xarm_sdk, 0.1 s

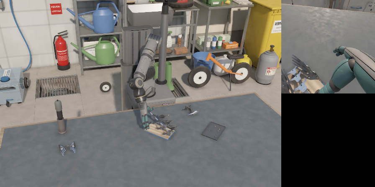R 473 -81 874, 1 56 -83, 83 -47 -30, 81, tips 13 -31 89, 18 110 90, 3 110 91. Base. Camera 1736 -502 1843, -82 23 -52, 26 96 1
arm.set_servo_cartesian([473.2, -81.1, 873.7, -159.8, -27.9, 50.9])
arm.set_gripper_position(850)
arm.move_thumb(12.5, -31.1, 89.2)
arm.move_index(17.9, 109.9, 89.9)
arm.move_middle(3.1, 110.2, 91.1)
base.move(0.0, 0.0, 0.0)

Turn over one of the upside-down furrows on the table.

arm.set_servo_cartesian([472.9, -80.7, 876.5, -159.8, -27.9, 50.9])
arm.move_thumb(12.9, -31.4, 89.4)
arm.move_index(17.8, 110.5, 89.9)
arm.move_middle(3.2, 110.0, 91.4)
base.move(0.0, 0.2, 0.0)
